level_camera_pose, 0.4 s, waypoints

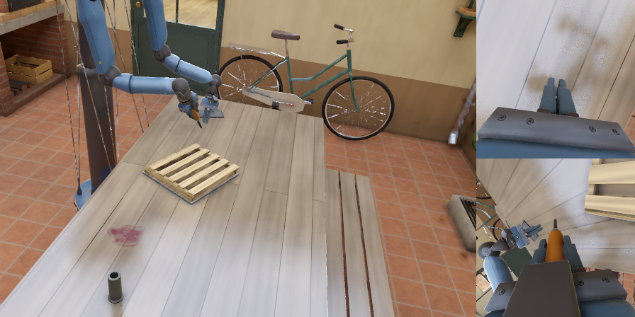R -118 845 1694, 25 80 54, -40 60 -69, 30. L -67 1004 1934, -15 93 -34, -98 -17 -3, 7. Base. Camera 1065, 6 54 84, 99 -12 0
R471711673525580554460560431030 L483751733485593466402483497007 B500500500

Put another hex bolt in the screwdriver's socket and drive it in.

R477701659521588543486546413001 L481752755489598485414483452009
